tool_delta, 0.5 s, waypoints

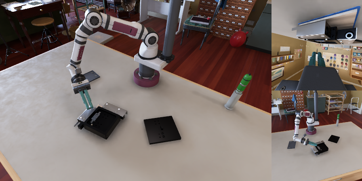R -211 554 481, 46 29 -84, 87 0 48, 6. Camera 652, 1 68 73, 100 -1 0

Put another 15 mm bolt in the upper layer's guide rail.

R511489545504484501494
